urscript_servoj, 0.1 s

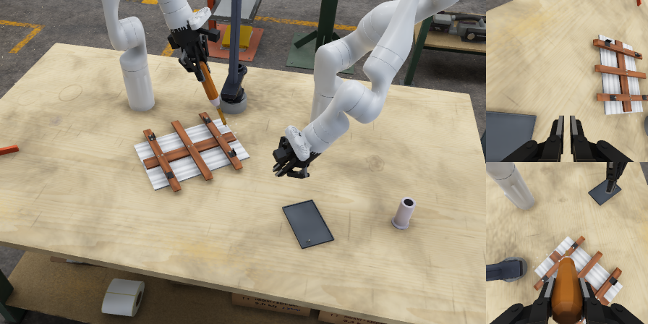R joints 45 -5 -4 116 -14 54 39, 231 -33 300, 3 33 -94, 99 -14 -2, 30. L joints -46 39 -55 114 1 43 44, 419 234 148, -6 -51 -86, -72 -58 39, 8. Camera 1254 307 1014, -69 -15 -71, -21 98 0
servoj([0.7940, -0.0909, -0.0726, 2.0308, -0.2464, 0.9377, 0.6827]) # right
rq_move(164) # right
servoj([-0.8064, 0.6889, -0.9588, 1.9916, 0.0174, 0.7544, 0.7632]) # left
rq_move(231) # left

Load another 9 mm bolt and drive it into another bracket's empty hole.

servoj([0.8407, -0.0877, -0.1759, 1.9949, -0.1347, 1.0397, 0.4778]) # right
rq_move(255) # right
servoj([-0.7574, 0.6562, -0.8866, 1.9687, -0.0156, 0.7670, 0.6336]) # left
rq_move(228) # left
